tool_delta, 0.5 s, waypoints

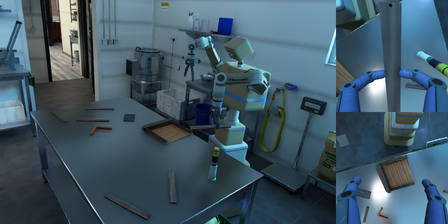R 196 453 1903, 0 100 0, 35 0 -94, 126, tips 0 -74 146, 0 74 147. L 330 641 1406, 0 100 1, 21 1 -98, 25, tips 0 22 131, 0 -20 130. Base. Camera 894, 3 37 93, 100 -7 0

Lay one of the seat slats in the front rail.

R499496501500500500500i500500500 L498497500500500500485t500488494i500516492 B515556573
